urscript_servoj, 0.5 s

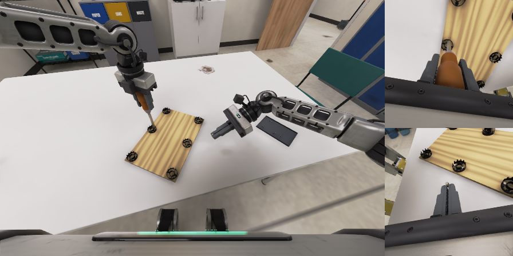R joints 57 47 -76 90 -52 66 -89, 394 -87 64, -29 80 -52, 94 34 0, 2. L joints 110 35 -118 94 -74 74 29, 473 171 147, -1 0 -100, -39 -92 0, 37. Torso joints 359. Base. Head 0 52. Camera 115 0 465, 62 0 -79, 0 -100 0
servoj([0.9907, 0.8242, -1.3345, 1.5625, -0.9028, 1.1446, -1.5508]) # right
rq_move(251) # right
servoj([1.9277, 0.6182, -2.0605, 1.6466, -1.2850, 1.2878, 0.5119]) # left
rq_move(170) # left
set_torso([0.359])
set_base([0.000, 0.000, 0.0000])
set_head([-0.0016, 0.9080])

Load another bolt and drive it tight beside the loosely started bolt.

servoj([0.9907, 0.8247, -1.3345, 1.5634, -0.9030, 1.1442, -1.5506]) # right
rq_move(255) # right
servoj([1.9483, 0.6268, -2.0493, 1.6567, -1.2733, 1.3096, 0.5134]) # left
rq_move(193) # left
set_head([-0.0003, 0.9060])
